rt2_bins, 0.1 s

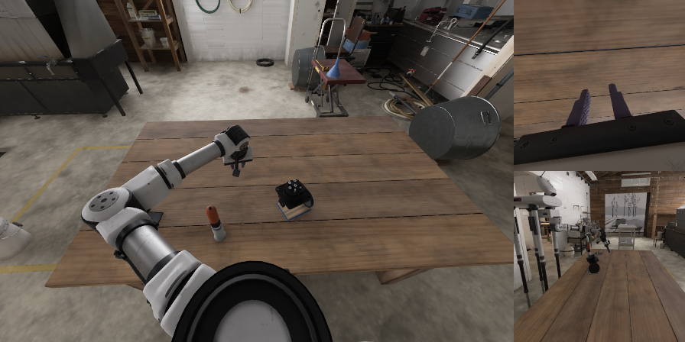R 798 52 906, 36 7 -93, -19 98 1, 32. Base. Camera 249 -4 1480, 67 -3 -75, -5 -100 0

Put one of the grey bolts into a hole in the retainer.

0 127 144 124 130 122 149 194 128 128 128
